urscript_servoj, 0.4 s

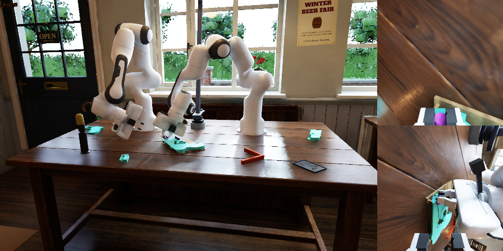R joints 26 17 -30 145 54 77 95, 381 -259 108, -43 74 -51, -37 37 85, 24. L joints 44 39 26 131 46 -24 -130, 332 -132 37, 25 -41 -88, -54 70 -47, 11. Camera 1712 312 474, -95 -21 -25, -21 98 -2
servoj([0.4500, 0.2954, -0.5190, 2.5289, 0.9386, 1.3483, 1.6613]) # right
rq_move(178) # right
servoj([0.7724, 0.6796, 0.4537, 2.2951, 0.8076, -0.4183, -2.2730]) # left
rq_move(218) # left

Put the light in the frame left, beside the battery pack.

servoj([0.7705, 0.6864, 0.4549, 2.2926, 0.8022, -0.4225, -2.2710]) # left
rq_move(254) # left
